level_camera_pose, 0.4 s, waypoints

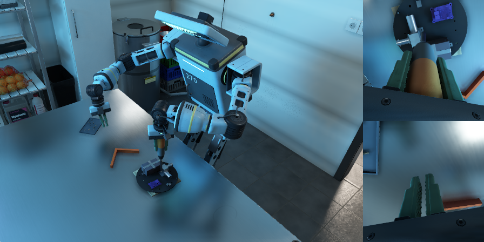R -390 1052 1342, 25 93 -28, 93 -14 33, 8. L -49 907 1001, 1 100 1, -99 1 -16, 34. Base. Camera 1113, 3 60 80, 100 -5 0
R402763586525593472593486533008 L488727500501600501401501484034 B500500500

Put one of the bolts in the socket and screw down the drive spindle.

R392765594510599489555504583009 L488727500501600501401501484000
